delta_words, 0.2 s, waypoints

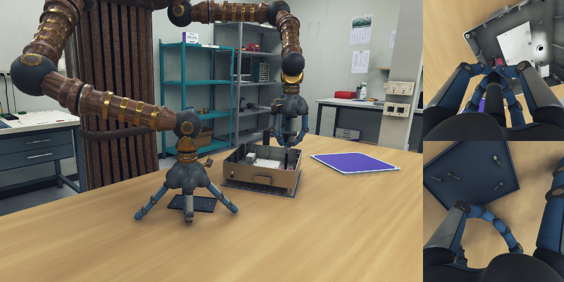R -65 438 780, 0 100 0, 17 0 -99, 5, tips 0 -12 162, 145 0 159, 0 13 163, -144 0 159. L 290 267 1043, 2 100 1, -100 2 -1, 22, tips 0 20 177, 19 -1 177, 1 -22 178, -24 1 179. Base. Camera 1198, 0 25 97, 100 -1 0

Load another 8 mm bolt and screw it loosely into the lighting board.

R down 2 tipaway 0 close 5t500503501i502500499m500496501r498500498 L up 1 close 15t500477485i468500476m497533477r536500475 B500500500
